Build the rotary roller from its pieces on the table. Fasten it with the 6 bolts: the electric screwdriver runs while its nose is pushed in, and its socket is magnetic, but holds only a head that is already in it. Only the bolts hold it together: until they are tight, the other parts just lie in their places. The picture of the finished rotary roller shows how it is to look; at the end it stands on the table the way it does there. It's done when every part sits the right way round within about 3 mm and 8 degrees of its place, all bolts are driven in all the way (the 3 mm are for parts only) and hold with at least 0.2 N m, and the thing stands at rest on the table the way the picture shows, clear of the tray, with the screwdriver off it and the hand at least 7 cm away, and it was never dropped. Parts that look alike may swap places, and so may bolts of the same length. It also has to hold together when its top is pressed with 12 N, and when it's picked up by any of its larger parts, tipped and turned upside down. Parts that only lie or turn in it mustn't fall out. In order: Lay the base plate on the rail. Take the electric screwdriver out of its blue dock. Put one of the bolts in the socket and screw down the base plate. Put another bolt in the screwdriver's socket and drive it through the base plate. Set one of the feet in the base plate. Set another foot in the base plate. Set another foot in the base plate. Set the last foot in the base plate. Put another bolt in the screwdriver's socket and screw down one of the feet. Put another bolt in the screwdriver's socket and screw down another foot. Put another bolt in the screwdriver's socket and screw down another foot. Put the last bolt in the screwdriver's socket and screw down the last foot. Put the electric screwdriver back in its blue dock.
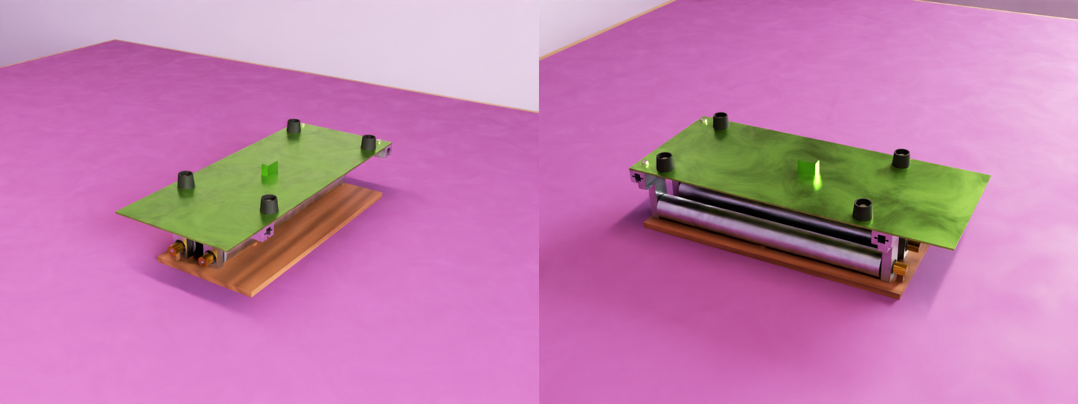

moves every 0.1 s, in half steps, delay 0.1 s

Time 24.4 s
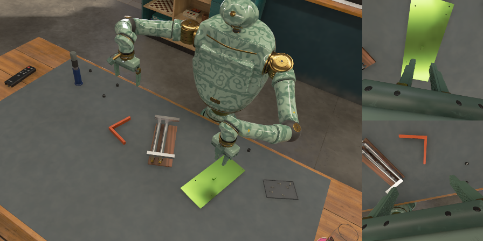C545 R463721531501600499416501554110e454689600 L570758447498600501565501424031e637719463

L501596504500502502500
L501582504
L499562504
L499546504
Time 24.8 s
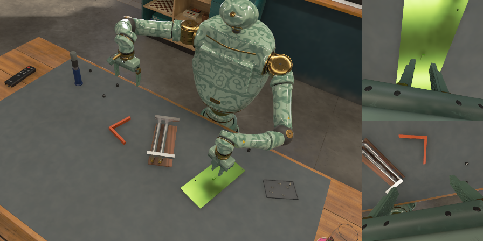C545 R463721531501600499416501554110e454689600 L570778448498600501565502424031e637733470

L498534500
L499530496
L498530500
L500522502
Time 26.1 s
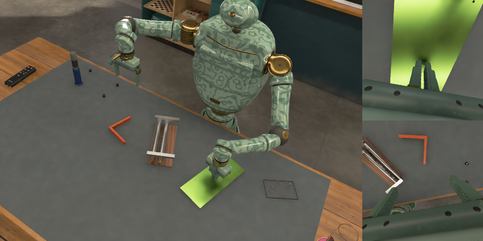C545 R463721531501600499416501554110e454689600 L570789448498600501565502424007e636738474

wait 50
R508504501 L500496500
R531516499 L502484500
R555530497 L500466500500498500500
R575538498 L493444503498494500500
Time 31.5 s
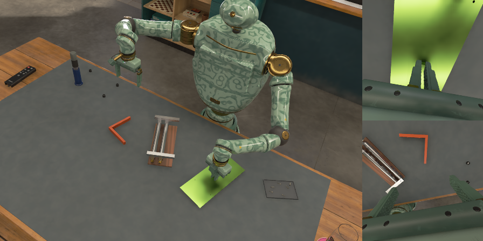C545 R466722531501600500416501554110e454690600 L570788448498600501565502424007e636738473

R587542500 L483426507500488500500
R591546499 L472410512500482498500
R592548497 L463400516500476498500
R592548495e505530456 L456404523500474500500
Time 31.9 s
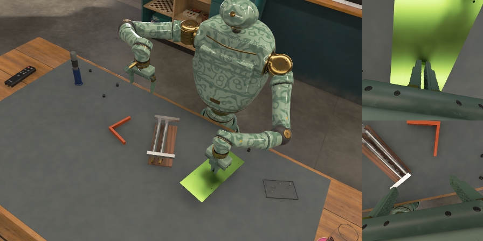C545 R483731530500600500416500554110e454693596 L566775450498600500570502429007e634731469

R584540495 L444418533500474500500
R565532496 L426438543500472500500
R545522499 L413456549500470500500e417466499
R522510502 L408474554500472500500
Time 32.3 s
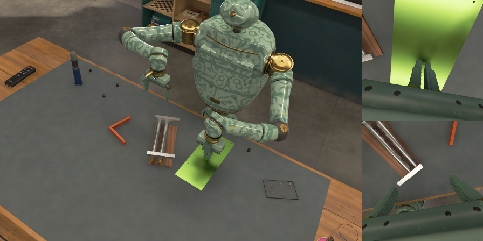C545 R499740529500600500416500554110e455698587 L554758456498600499583501444007e624719463

L406486558500474500500
L406492556500476502500
L406496556500476502500
R500500500 L408502554500472502500
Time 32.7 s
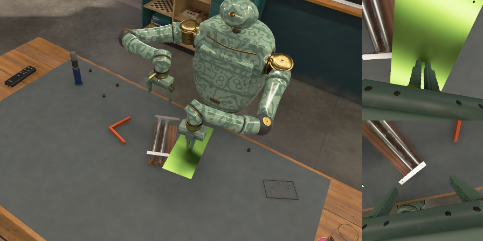C545 R502741529500600500416501554110e455699586 L534755467499600499592501462007e605714467

L410510552498472502500
L415522551498476502500
L426532545500482502500
L446542534500486502500
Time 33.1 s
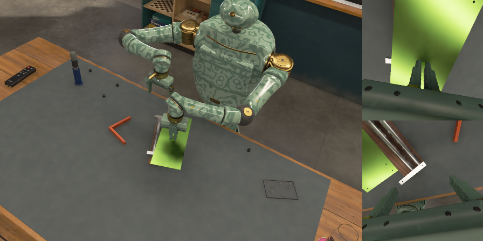C545 R502741529501600500416501554110e455699586 L515757478499600499598501480007e587712477

L466546521500490502500
L482548509
L493542503
L500524500
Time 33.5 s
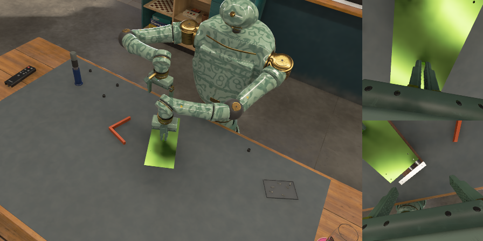C545 R502741529501600500416501554110e455699586 L506767483499600499599501488007e579714486

L502508500
hold
hold
hold
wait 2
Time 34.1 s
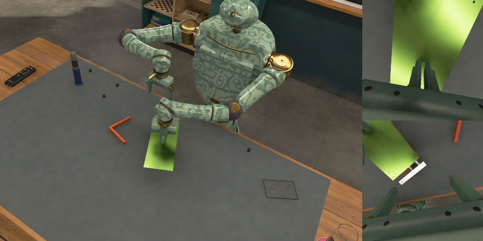C545 R502741529501600500416501554110e455699586 L506770483498600499599501487007e579716487

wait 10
L501498504
L502500514
L504502525
L503500531
L503500533
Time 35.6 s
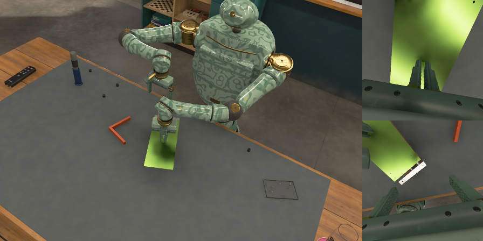C545 R502741529501600500416501554110e455699586 L507770486498600498599502487007e580717487

L503500533
L501502529
L501500516
hold
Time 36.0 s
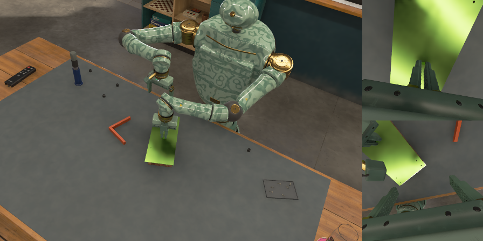C545 R502741529501600500416501554110e455699586 L507771492498600498599502487007e580718488

hold
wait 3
L502502500
L502504500
L500506500
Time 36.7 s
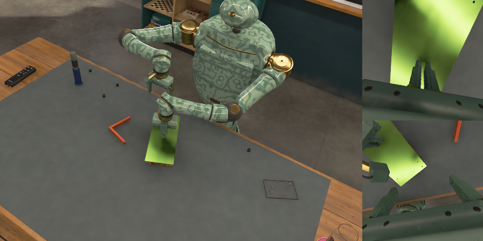C545 R502741529501600500416501554110e455699586 L507771492498600499599502487007e580719488

L500506500
L500508500
L502508500
L502506502
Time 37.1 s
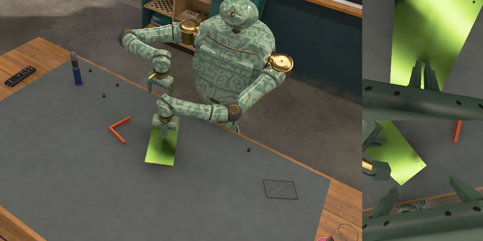C545 R502741529501600500416501554110e455699586 L507773492498600499599501487007e580719488

L502506502
L500498500
L502498502
hold
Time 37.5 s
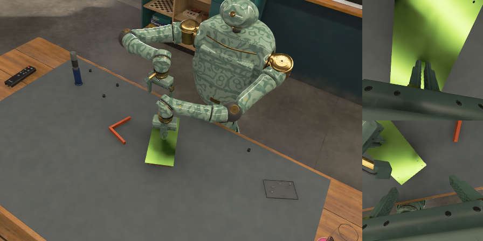C545 R502741529501600499416501554110e455699586 L507774492498600499599502487007e580720488

hold
hold
L500498500
hold
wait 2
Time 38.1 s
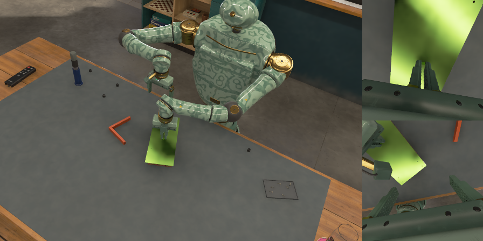C545 R502741529501600500416501554110e455699586 L507774493498600499599502487007e580720488

hold
hold
hold
hold
hold
hold
hold
hold
hold
hold
hold
L500498498
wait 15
L502500502500500500521
hold
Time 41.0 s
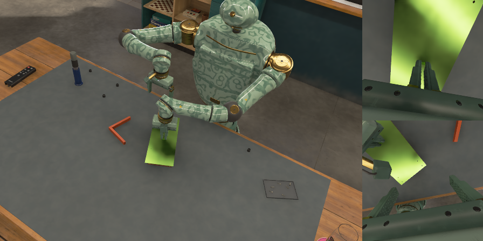C545 R502741529501600500416501554110e455699586 L507774492498600499599501487007e580720488

hold
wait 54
R495498503500500500480 L500496500
R473496518 L500484500
R446494534 L504472499500498500500
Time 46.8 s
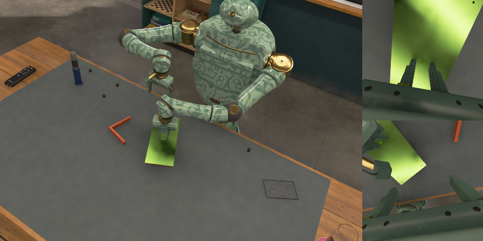C545 R502741529501600500416501554108e455699586 L507774492498600499599501487028e580720488

R426488547 L526462492500492500500
R412484555 L550460482500484500500
R408484558 L572458469500476500500
R405484560 L587458461500472498500
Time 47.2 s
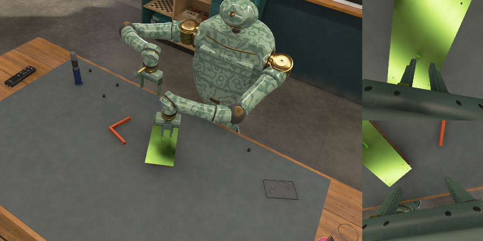C545 R487739538501600499416501554090e454696603 L512767490498600499600502493028e585718482

R407482560 L594460460500470498500
R407482564 L596462461500468498500
R407484562 L594462460500468498500
R405486560 L594462459502468498500
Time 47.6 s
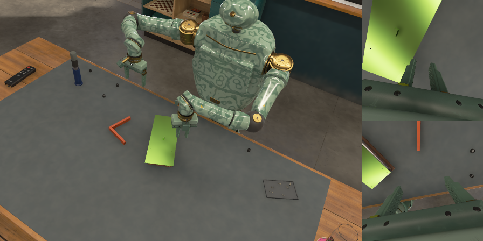C545 R468736550501600499416501553090e458692622 L529759482498600497599503514028e602714469

R409488558 L594462459502468498500
R409488560 L598462457502468498500
R407486560 L600462457500468498500e595466475
R406486558 L600466459501468496500
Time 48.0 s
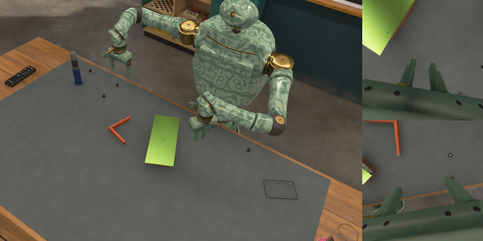C545 R448733562501600499416501553090e462688633 L548751473498600497593503536028e621707460

R402486557 L598466459502468498500
R404488557 L596462459502470498500
R404488557 L598460457500470498500
R406488556 L598458455500468498500
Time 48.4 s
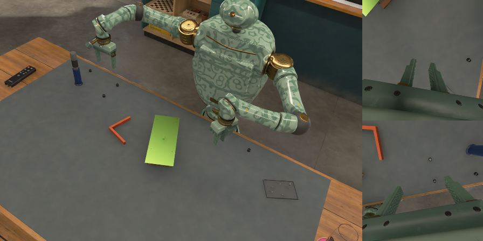C545 R428731574501600499416502554090e464687636 L568744464498600497583503556028e642700458

R406488556 L596460455500468498500
R406488556 L592460456500468498500
R408484556 L588460458500470498500
R417484549 L584462459502472500500
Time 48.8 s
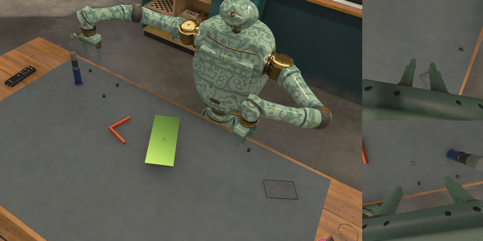C545 R409728587501600499416502554090e461688632 L588735455500600497568503573028e661693461

R435488540 L568470467502478500500
R455492527 L550480478500484498500
R475496514 L526490490500490498500
hold
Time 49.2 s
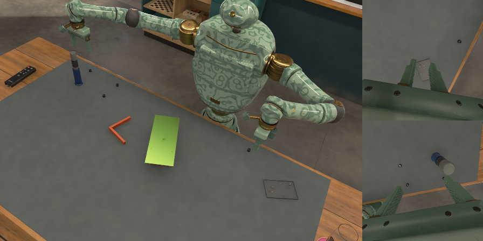C545 R395725596501600499416502554090e457690622 L602729448500600498556502583028e672689466

hold
hold
hold
B500498500
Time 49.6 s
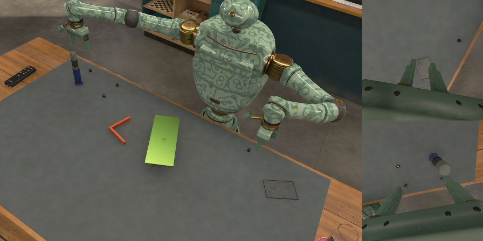C545 R394725596501600499416501554090e457690621 L603729447500600498554502584028e673689466

B501490500
B502477500
B503467500
B503465500
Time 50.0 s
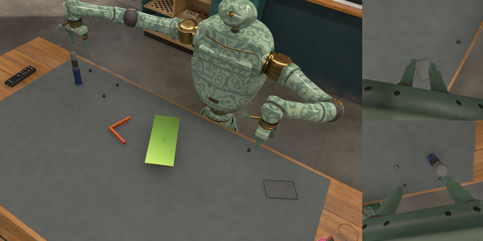C545 R391725597500600500416500554090e453690623 L600729449500600498554502584028e669689468

B503473500
B501486500
hold
hold
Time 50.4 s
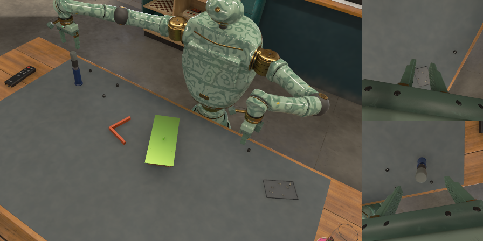C545 R379726603501600499416501554090e443690627 L588729454501600498554502584028e659689473

hold
hold
hold
hold
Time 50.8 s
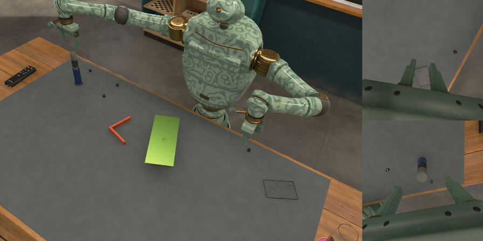C545 R380726603501600500416501554090e443690628 L589729454500600498554502584028e659689473

hold
hold
hold
hold
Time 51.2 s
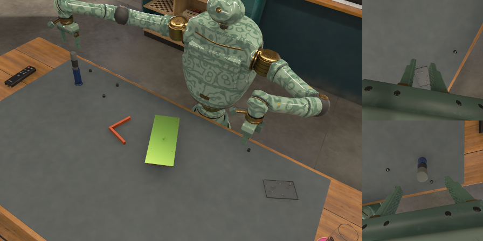C545 R380726603500600500416501554090e443690628 L589729454500600498554502584028e659689473

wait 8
R500500500500500500466
R502518500
R502542500
R500560500
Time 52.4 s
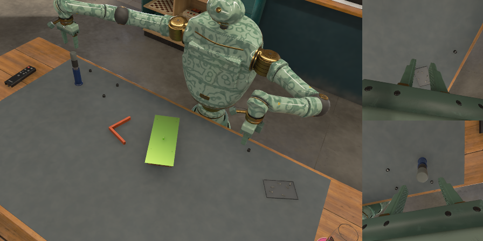C545 R380727603500600500416501554056e443690628 L589729454500600498554502584028e659689473

R498562498
R500562498
R500564498
R500562500
